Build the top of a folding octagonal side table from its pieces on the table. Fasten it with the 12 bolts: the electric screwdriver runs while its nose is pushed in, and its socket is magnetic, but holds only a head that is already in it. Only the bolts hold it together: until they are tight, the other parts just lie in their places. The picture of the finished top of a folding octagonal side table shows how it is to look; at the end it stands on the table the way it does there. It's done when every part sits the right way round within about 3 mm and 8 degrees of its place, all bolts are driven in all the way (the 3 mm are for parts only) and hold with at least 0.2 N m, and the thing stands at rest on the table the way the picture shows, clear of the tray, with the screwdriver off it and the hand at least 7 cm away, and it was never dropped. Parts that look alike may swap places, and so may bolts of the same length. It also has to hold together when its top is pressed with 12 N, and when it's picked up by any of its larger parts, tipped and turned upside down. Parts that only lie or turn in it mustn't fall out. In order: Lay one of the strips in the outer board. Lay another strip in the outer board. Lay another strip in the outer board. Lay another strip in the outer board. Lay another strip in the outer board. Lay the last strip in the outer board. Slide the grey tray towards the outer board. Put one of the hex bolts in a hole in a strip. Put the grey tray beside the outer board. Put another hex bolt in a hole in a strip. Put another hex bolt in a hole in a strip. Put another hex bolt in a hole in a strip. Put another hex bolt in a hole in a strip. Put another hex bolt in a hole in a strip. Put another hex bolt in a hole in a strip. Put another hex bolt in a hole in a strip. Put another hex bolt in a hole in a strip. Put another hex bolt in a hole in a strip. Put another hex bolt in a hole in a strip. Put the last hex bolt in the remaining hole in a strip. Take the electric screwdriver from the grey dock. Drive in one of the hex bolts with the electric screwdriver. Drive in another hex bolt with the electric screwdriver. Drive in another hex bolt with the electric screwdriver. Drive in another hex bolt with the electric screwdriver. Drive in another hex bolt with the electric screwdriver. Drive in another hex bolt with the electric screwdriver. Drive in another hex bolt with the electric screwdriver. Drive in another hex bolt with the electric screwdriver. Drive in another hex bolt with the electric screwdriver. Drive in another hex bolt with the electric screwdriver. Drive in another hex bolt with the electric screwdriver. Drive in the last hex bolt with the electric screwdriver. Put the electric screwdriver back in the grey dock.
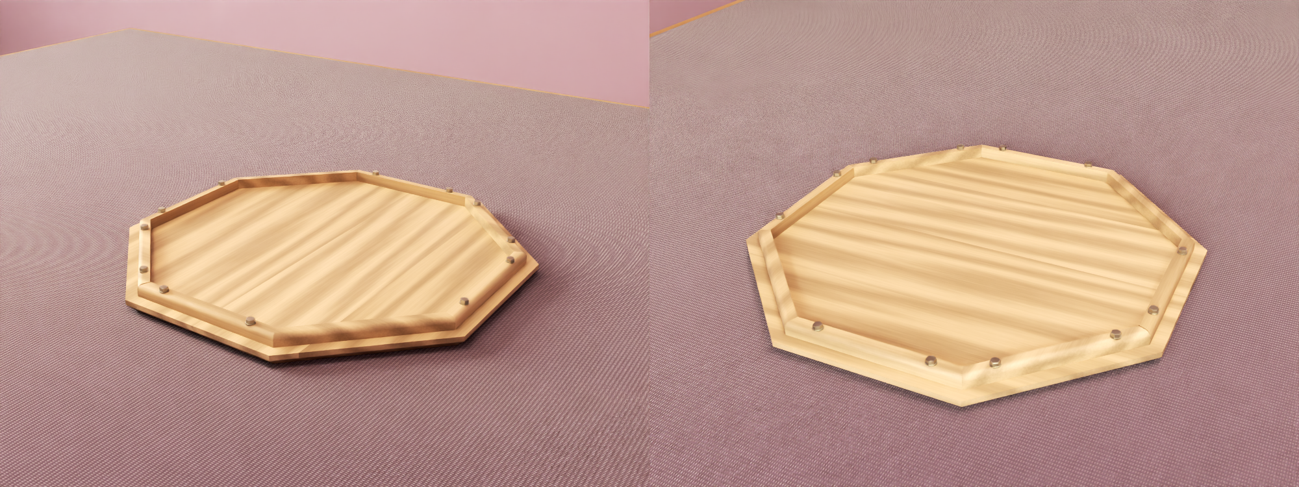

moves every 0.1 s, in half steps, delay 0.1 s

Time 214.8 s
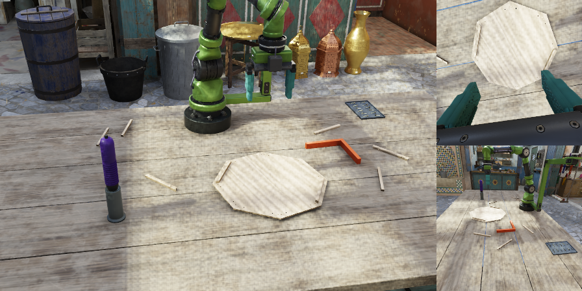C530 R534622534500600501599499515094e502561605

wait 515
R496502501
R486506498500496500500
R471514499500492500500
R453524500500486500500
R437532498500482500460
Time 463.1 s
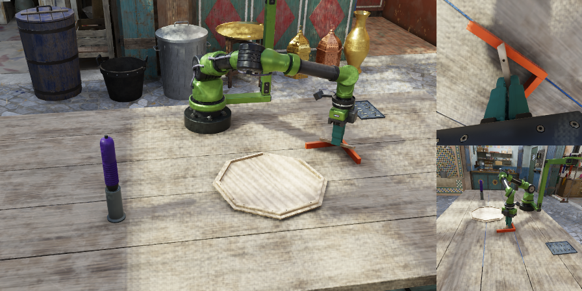C530 R597681580500600500554500584008e523604563

R468452491500496500500
R447464485500492500500e444476491
R429478477500488500500
R415490474500486502500
R405500475500486502500e409486491
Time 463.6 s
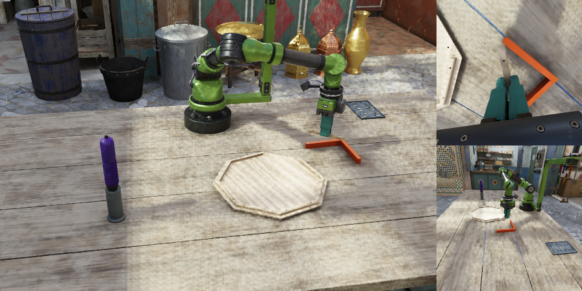C530 R584671575500600500547500588008e511597562

R400506474500486502500
R402510472500486502500
R408516473500486502500e414498504
R421522477498488502500
R442528483498492500500
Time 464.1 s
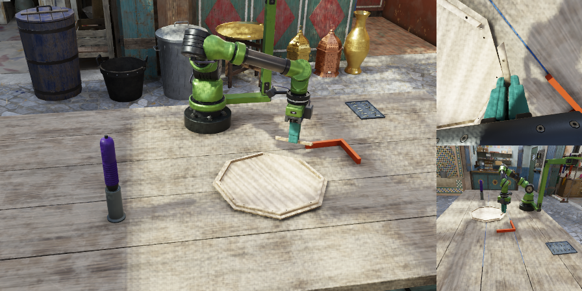C530 R558674568500600500535500594008e486594562

R465530487500496500500
R483528495
R494524499
R498516500
R500510498500498500500e501510494
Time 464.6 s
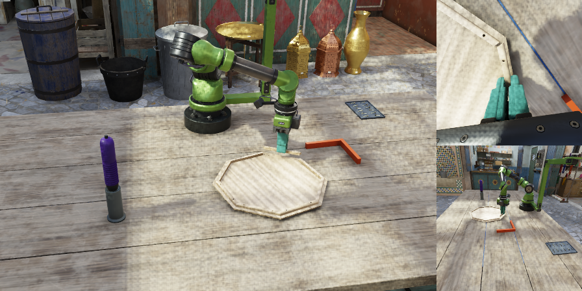C530 R551681566500600500533501594008e478596561

hold
R502500500500500500500
R500500500
hold
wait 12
R500504500
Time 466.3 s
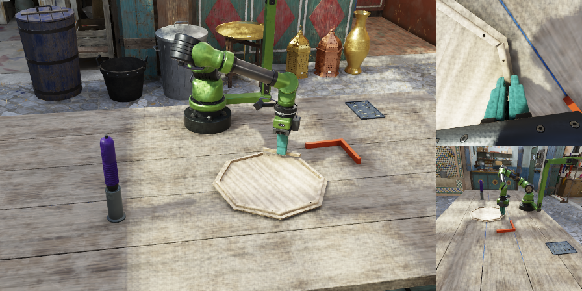C530 R551682566500600500532501595008e478598561

R500508498
R500510498
R499508496
R499506494
R499504494
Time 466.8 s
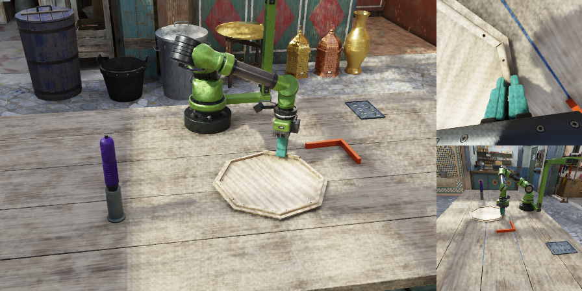C530 R551684565500600500532501595008e478598560

R500504498
R498504500
R498502500
R498502498
R500504498
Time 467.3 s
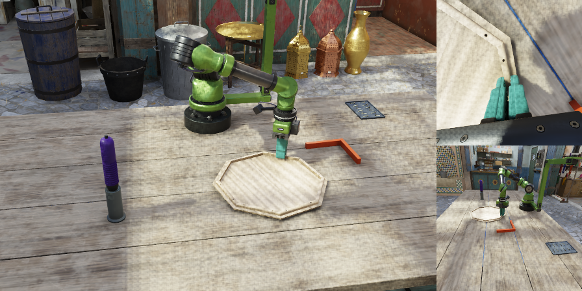C530 R550685565500600499532501595008e478599560

R502504500
R500506500
hold
hold
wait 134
R500506500498500500515
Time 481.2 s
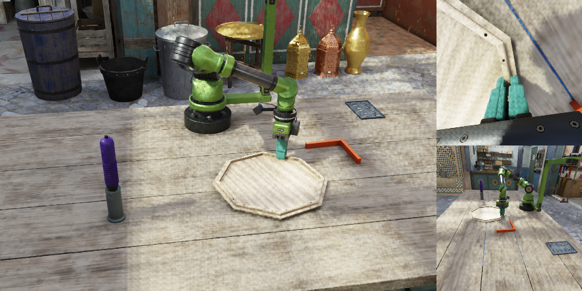C530 R551685565500600500532500595008e478599560

R500506500500500500514
R500506500500500500500
hold
R500500500
R500490500
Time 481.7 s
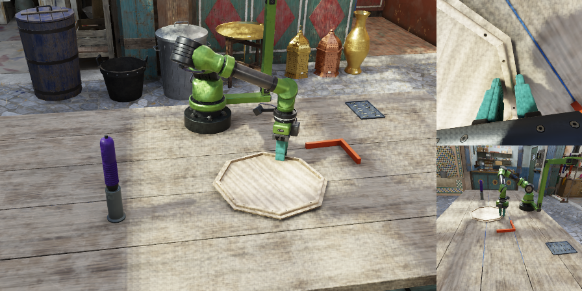C530 R550686565499600499532501595022e479599560

R500476500
R507462507500504500500e499486508
R515454518500508500500
R532460535500512500500
R549472551500518500488
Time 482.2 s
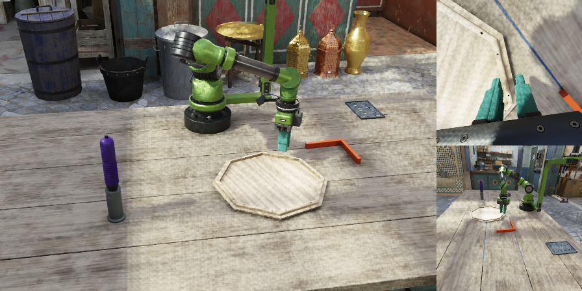C530 R553678567500600499536501593022e479596562

R561478563502524500500e566494497
R568478568502526500500
R571480571500526500500e582498503
R571484573500526498500
R573488573502528498500
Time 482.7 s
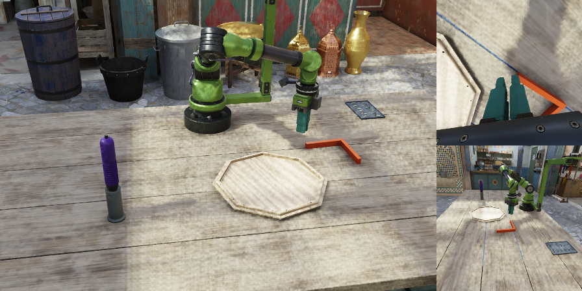C530 R570672585499600499556501583009e497593562

R573492573502528500500
R573494575502526500500e591510523
R573496575500526498500
R573498573500528498500
R575502571502528498500e583518539
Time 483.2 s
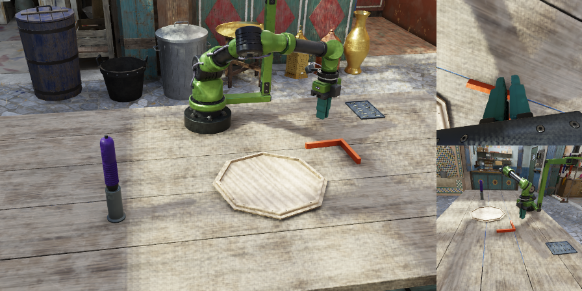C530 R590670606499600499575501566009e522594569

R575506571502526498500
R573508571500526498500
R573508571500528498500
R573512573502528500500e573532559
R573516573502526500500
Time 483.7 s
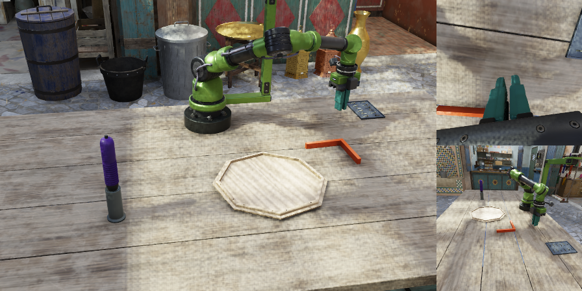C530 R610671625499600499590501544009e544599583

R572520569500526498500
R567520564500526498500
R560522559502524498500
R548526545502518498500
R533530529500512498500
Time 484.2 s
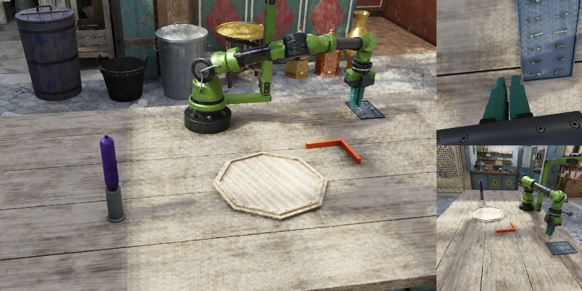C530 R628677644499600500598501522009e561608603

R521530515e515530518
R511526504
R504520501
R502514502
R500510500
